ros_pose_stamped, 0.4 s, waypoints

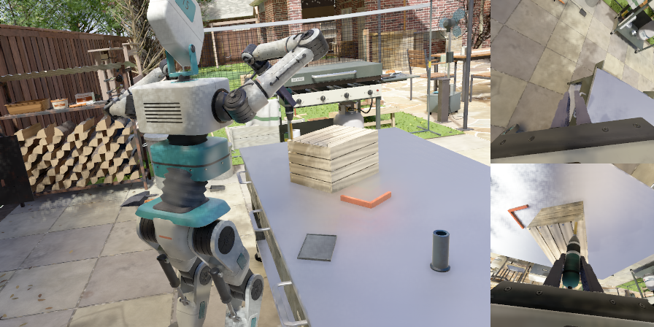R 436 -228 1109, 46 -35 -81, 61 79 0, 34. L 489 372 1068, 49 10 -87, 83 -35 43, 12. Base. Camera -1069 -991 1380, 79 54 -29, 53 -84 -11
right_pose: {position: {x: 0.4361, y: -0.2279, z: 1.1088}, orientation: {x: 0.306, y: 0.902, z: -0.099, w: 0.289}}
right_gripper: {position: 0.0342}
left_pose: {position: {x: 0.4887, y: 0.3725, z: 1.0678}, orientation: {x: 0.788, y: 0.560, z: 0.234, w: 0.104}}
left_gripper: {position: 0.0120}
base: {forward: 0.0000, left: 0.0000, turn_left: 0.000}

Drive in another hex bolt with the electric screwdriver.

right_pose: {position: {x: 0.4359, y: -0.2275, z: 1.1008}, orientation: {x: 0.306, y: 0.903, z: -0.097, w: 0.285}}
right_gripper: {position: 0.0001}
left_pose: {position: {x: 0.4891, y: 0.3726, z: 1.0673}, orientation: {x: 0.788, y: 0.560, z: 0.234, w: 0.104}}
